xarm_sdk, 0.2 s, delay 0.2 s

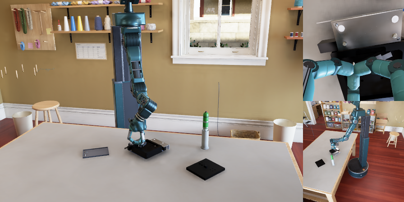R 502 -70 814, 0 0 -100, 21 98 0, 0, tips 0 -8 137, 7 4 137, -7 4 137. Base. Camera 1959 -369 1548, -92 24 -30, 26 96 -3
arm.set_servo_cartesian([502.2, -69.6, 813.8, 179.9, -0.3, 167.6])
arm.set_gripper_position(0)
arm.move_thumb(0.0, -8.0, 137.2)
arm.move_index(7.4, 4.3, 137.0)
arm.move_middle(-7.2, 4.2, 137.5)
base.move(0.0, 0.0, 0.0)

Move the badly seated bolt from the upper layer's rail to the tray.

arm.set_servo_cartesian([502.2, -69.6, 816.2, 179.9, -0.3, 167.6])
arm.move_thumb(0.0, -4.9, 135.2)
arm.move_index(3.4, 2.3, 134.0)
arm.move_middle(-2.2, 1.2, 133.5)
